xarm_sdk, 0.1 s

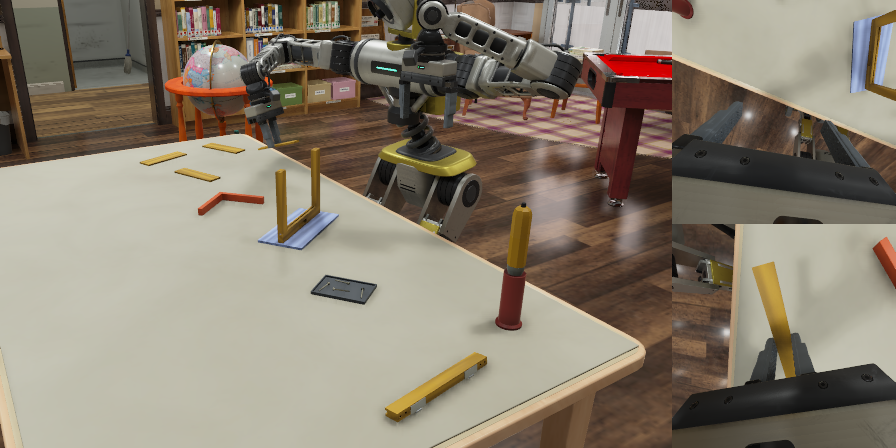R 268 -302 110, -11 29 -95, 98 17 -6, 21. L 331 319 305, 0 1 -100, -1 -100 -1, 110. Base. Camera 1366 1156 613, -63 -68 -39, -73 68 0
right.set_servo_cartesian([268.0, -302.3, 110.1, -176.5, -17.9, 98.7])
right.set_gripper_position(165)
left.set_servo_cartesian([330.6, 319.3, 305.3, -179.7, -0.2, -0.4])
left.set_gripper_position(850)
base.move(0.0, 0.0, 0.0)

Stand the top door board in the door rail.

right.set_servo_cartesian([277.1, -249.5, 123.9, -175.0, -25.1, 97.0])
right.set_gripper_position(2)
left.set_servo_cartesian([330.4, 319.4, 305.2, -179.7, -0.2, -0.4])
base.move(-0.1, 0.0, 0.0)
